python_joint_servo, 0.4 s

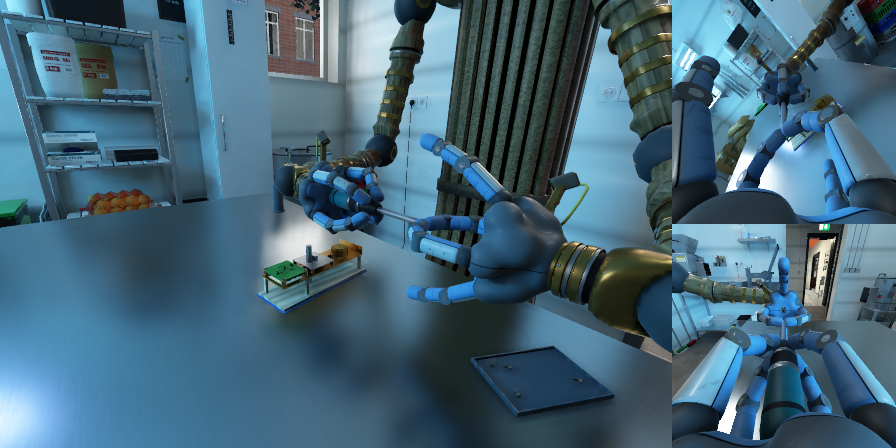R joints 24 8 -38 83 95 -76 44, 581 128 203, 0 100 -1, 71 -1 -71, 24, tips 0 -21 178, 21 0 178, -1 23 178, -23 -1 178. L joints 73 27 -69 71 114 -100 -8, 580 244 202, 0 -100 -1, -100 0 0, 0, tips 0 9 163, 117 0 176, 0 -10 163, -117 0 177. Torso joints 473. Base. Camera 945 519 345, -57 -76 -32, -80 60 1
right.servo_j([0.410, 0.141, -0.668, 1.452, 1.653, -1.319, 0.774])
right.gripper.move(0.024)
right.move_thumb(0.000, -0.021, 0.178)
right.move_index(0.021, 0.000, 0.178)
right.move_middle(-0.001, 0.023, 0.178)
right.move_ring(-0.023, -0.001, 0.178)
left.servo_j([1.266, 0.479, -1.203, 1.232, 1.988, -1.740, -0.142])
left.gripper.move(0.000)
left.move_thumb(0.000, 0.009, 0.163)
left.move_index(0.117, 0.000, 0.176)
left.move_middle(0.000, -0.010, 0.163)
left.move_ring(-0.117, 0.000, 0.177)
torso.move(0.473)
base.move(0.000, 0.000, 0.000)

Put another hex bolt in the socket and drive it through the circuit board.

right.servo_j([0.407, 0.141, -0.671, 1.455, 1.651, -1.313, 0.778])
right.gripper.move(0.009)
right.move_thumb(0.002, 0.007, 0.160)
right.move_index(-0.018, 0.000, 0.149)
right.move_middle(0.000, -0.016, 0.149)
right.move_ring(0.017, 0.000, 0.149)
left.servo_j([1.265, 0.470, -1.203, 1.239, 1.984, -1.737, -0.142])
left.move_thumb(0.000, -0.001, 0.154)
left.move_index(0.116, 0.000, 0.177)
left.move_middle(0.000, 0.007, 0.150)
left.move_ring(-0.116, 0.000, 0.177)
